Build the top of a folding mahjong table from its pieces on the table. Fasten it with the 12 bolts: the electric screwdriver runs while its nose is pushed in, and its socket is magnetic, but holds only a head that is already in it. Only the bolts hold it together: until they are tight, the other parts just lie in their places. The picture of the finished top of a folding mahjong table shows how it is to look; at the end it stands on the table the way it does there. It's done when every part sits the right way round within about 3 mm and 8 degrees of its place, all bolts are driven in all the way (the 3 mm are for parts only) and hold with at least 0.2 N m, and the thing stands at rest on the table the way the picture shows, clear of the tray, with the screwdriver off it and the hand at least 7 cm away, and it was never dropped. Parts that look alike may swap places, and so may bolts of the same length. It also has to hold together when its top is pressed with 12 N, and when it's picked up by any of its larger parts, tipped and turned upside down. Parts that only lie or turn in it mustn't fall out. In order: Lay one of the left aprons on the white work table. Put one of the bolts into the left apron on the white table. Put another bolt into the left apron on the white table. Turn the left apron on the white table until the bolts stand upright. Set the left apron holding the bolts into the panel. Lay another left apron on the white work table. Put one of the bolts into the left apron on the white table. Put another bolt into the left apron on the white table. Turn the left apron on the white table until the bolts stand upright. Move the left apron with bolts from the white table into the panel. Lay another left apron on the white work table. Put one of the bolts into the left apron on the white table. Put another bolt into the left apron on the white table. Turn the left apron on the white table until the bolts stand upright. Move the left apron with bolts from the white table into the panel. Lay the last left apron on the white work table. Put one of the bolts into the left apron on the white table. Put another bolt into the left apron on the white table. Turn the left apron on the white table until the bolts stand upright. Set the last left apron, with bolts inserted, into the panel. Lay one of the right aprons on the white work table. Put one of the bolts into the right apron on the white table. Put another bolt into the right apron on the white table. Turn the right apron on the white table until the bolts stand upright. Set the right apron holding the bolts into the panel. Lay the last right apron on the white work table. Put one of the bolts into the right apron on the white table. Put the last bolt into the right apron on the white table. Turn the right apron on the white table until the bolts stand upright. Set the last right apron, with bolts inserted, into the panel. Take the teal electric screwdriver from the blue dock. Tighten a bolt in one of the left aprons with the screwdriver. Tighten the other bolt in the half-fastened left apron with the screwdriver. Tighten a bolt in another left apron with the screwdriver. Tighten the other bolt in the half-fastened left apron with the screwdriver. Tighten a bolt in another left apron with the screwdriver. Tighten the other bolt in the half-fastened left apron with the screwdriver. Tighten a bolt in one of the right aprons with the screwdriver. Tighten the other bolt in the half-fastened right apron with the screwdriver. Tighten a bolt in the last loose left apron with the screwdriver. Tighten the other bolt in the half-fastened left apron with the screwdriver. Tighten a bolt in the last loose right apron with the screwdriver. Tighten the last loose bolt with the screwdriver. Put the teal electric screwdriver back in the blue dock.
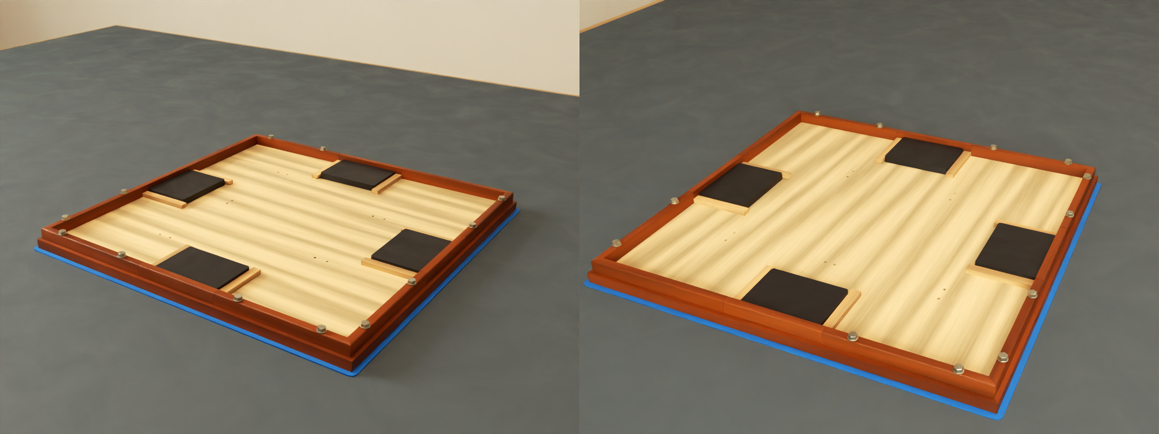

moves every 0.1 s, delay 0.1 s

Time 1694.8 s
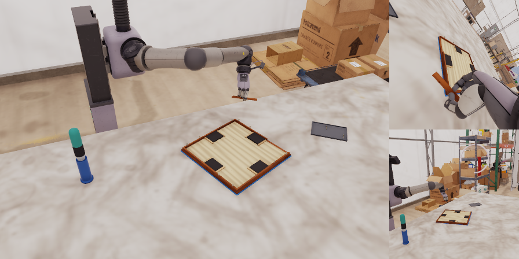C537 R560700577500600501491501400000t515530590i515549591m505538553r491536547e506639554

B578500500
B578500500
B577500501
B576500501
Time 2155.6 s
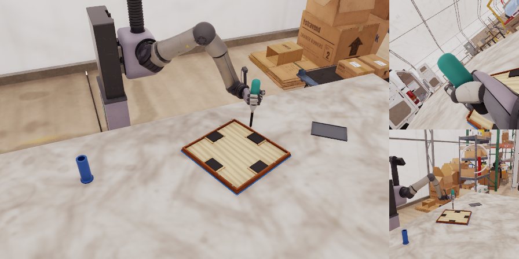C537 R574675541591488460459491409000t531550588i516528564m505526563r493523559e510621569

Rt498511494i501508477
Rm500514484r500512483
hold
hold
hold
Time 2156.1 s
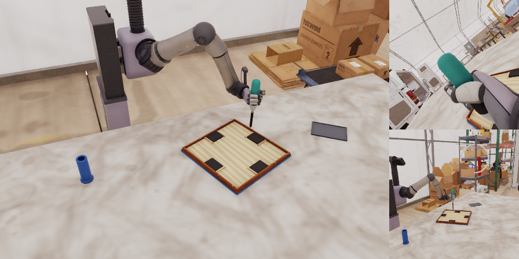C537 R574675541591488460459491409000t531549589i516528564m505526563r493523560e510621569

hold
R498499500r499512483
R498499499
hold
R500499499
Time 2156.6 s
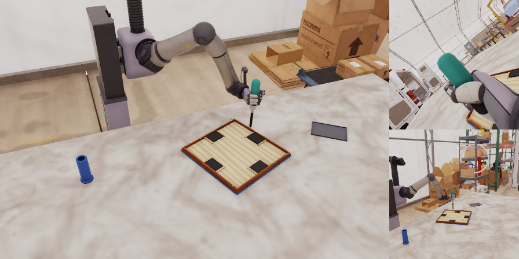C537 R574675540591489460459491409000t531549589i516528564m505526563r493523560e510621569

R500499499500501500500m499514484
hold
hold
hold
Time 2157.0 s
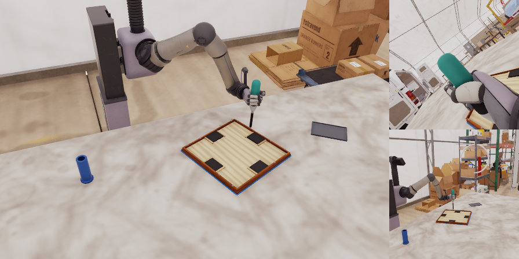C537 R574676540590489459458491410000t531549589i516528564m504526563r493523559e510621569

hold
R499499501
R499500501m500514484
R499502501
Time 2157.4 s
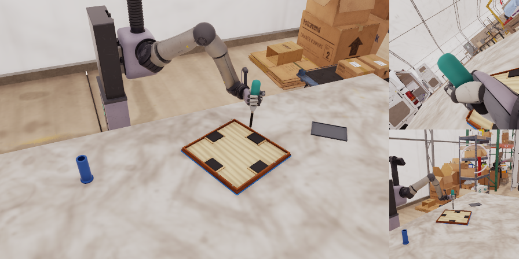C537 R574676540590488459458491410000t531549589i516528564m504526563r493523559e510621569

R499502501t497512493
Ri500508477m501514484r498512483
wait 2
R499500501
R498499501r499512483
R498498501
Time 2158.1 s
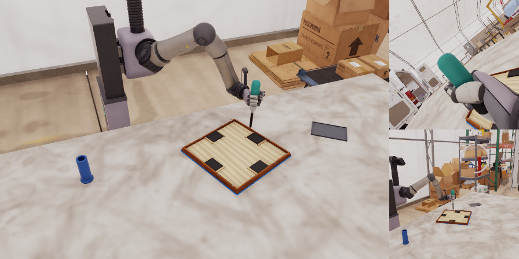C537 R574676540590489459458491410000t530549589i516528564m505526563r492523559e510622569

R498498502
Rt498511493
hold
hold
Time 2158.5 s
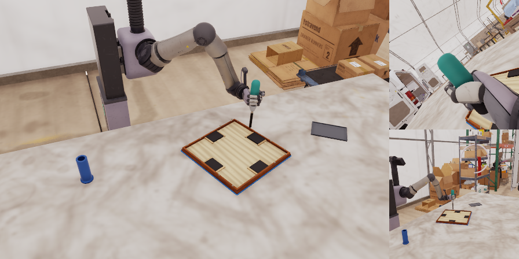C537 R574676540590489459458491410000t530550588i516528564m505526563r493523559e510621569

hold
hold
Rm500514484
Rt499511494
Rr500512483
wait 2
R499499501
R499501501
R499502500r499512483
R499503500
R499504500
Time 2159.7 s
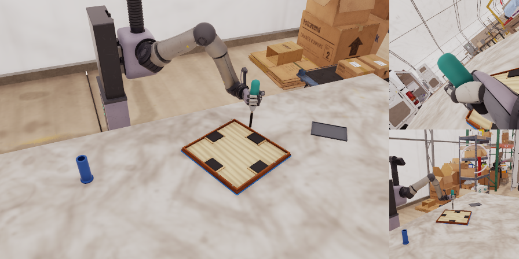C537 R574676540590488459458490410000t531550588i516528564m505526563r493523559e510622569

Rm499514484
R499503500i501508477
R499503500
R499504500t498511494
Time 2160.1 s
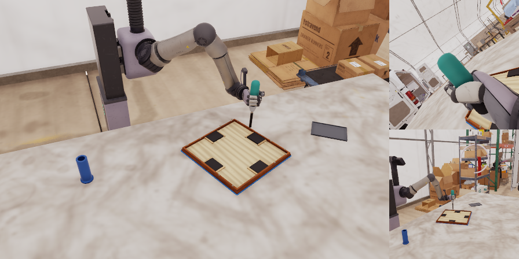C537 R574677540590488459458491410000t531550588i516528564m504526563r493523559e511622569

hold
hold
R499503501m500514484
R499504501
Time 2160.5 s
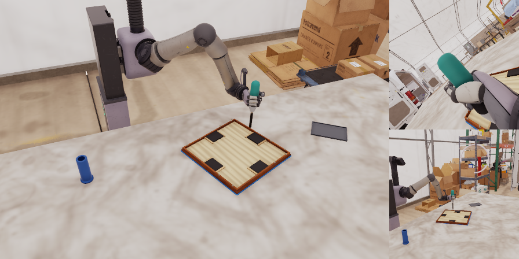C537 R574677540590489459458491410000t531549589i516528564m504526563r493523559e511622569

hold
Rr498512483
hold
R499504500
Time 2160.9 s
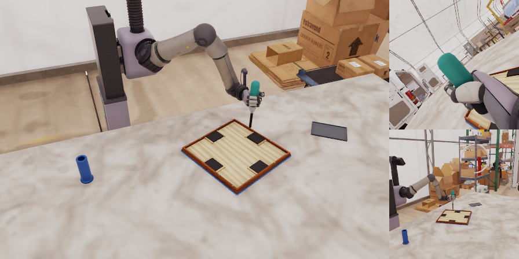C537 R574677540591489459458491410000t531549589i516528564m504526563r493523559e511623569

hold
Rm501514484
Rt497512493i500508477
hold
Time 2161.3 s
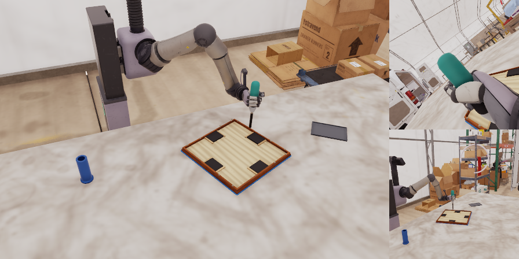C537 R574678540591489459458491410000t531549589i516528564m505526563r493523559e511623569

hold
R499504500
Rr499512482
hold
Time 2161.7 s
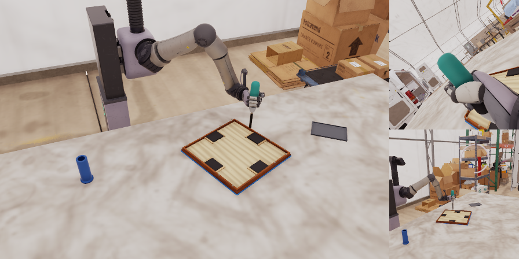C537 R574678540591489459458491410000t530550588i516528564m505526563r493523559e511623569

Rm499514484
hold
R499504501
hold
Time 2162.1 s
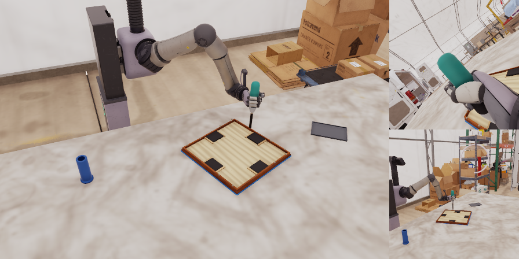C537 R574678540591489459458491410000t530550588i516528564m504526563r493523559e511623569

hold
hold
hold
R499504500
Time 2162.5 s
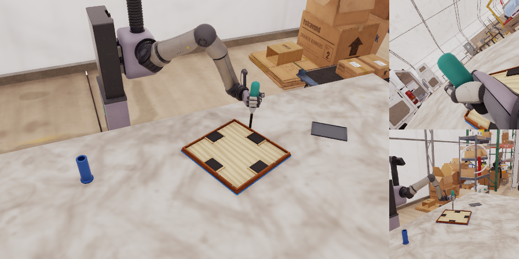C537 R574678540590489459458491410000t530550588i516528564m504526563r493523559e511623569

hold
Rt498511493r500512483
Rm500514484
hold
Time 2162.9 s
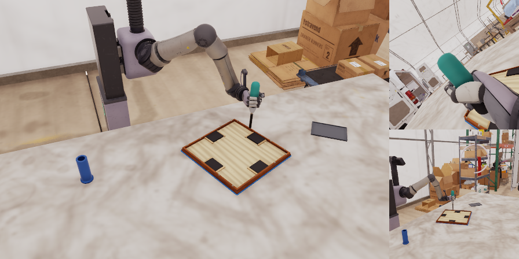C537 R574678540591489459458491410000t530550588i516528564m504526563r493523559e511623569

R499504501
hold
hold
R499504500r499512482
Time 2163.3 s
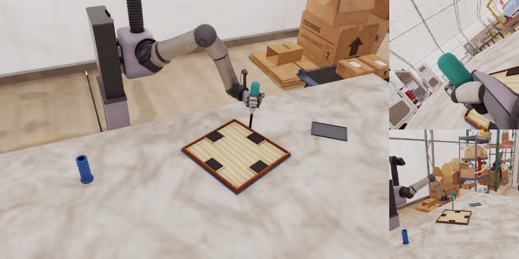C537 R574678540590489459458491410000t530550588i516528564m504526563r493523559e512623569

Rm501514484
R499504500
hold
hold
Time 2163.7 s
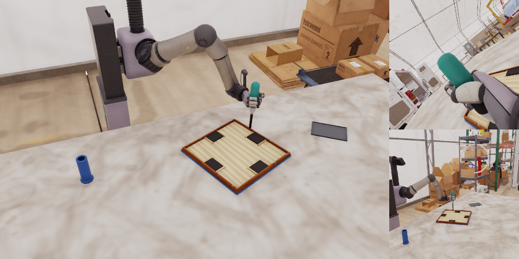C537 R574679540591489459458491410000t530550588i516528564m505526563r493523559e512623569

Rr498512483
R499504500t499511494
Rm499514484
hold
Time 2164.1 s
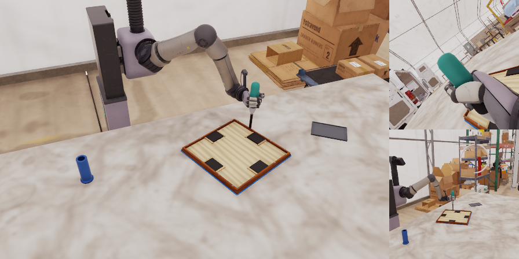C537 R574679540591489459458491410000t531550588i516528564m505526563r493523559e512624569

hold
hold
hold
hold
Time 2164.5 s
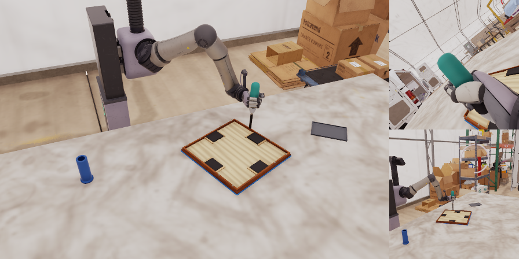C537 R574679540591489459458491410000t531550588i516528564m504526563r493523559e512624569

hold
R499504501
hold
hold
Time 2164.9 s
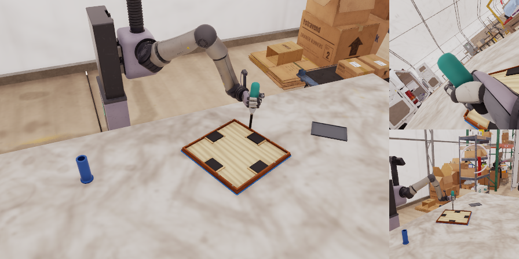C537 R574679540591489459458491410000t531550588i516528564m504526563r493523559e512624569

hold
Rt497511494
Rr499512482
hold
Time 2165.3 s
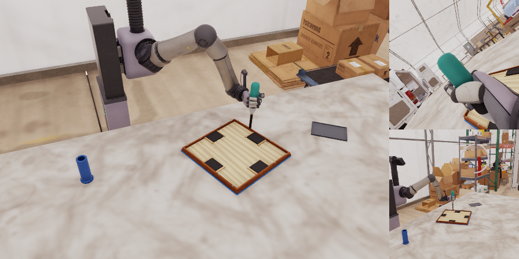C537 R574679540591489459458491410000t531550588i516528564m504526563r493523559e512624569

hold
Rm500514484
hold
Re499508488
